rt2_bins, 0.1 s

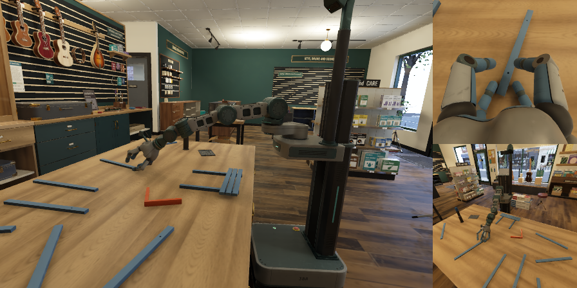R 924 167 37, 77 -10 -63, -54 -64 -55, 56, tips 0 -37 157, 38 0 158, 0 37 157, -38 0 157. Base. Camera 474 1295 398, 2 -98 -21, -100 -3 4

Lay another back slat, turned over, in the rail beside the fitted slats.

0 128 128 128 128 128 128 166 128 128 128 128 128 128 128 128 128 128 128 128 128 128 128
